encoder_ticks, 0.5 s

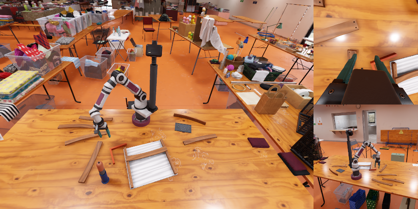R joints 2 32 107 -13 54 121, 367 -5 93, -10 3 -99, -65 75 9, 56. Camera 667 728 979, -61 -50 -62, -66 75 5
2068,2415,3266,1905,2662,3428,56

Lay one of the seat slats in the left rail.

2287,2443,3231,1878,2723,3651,56
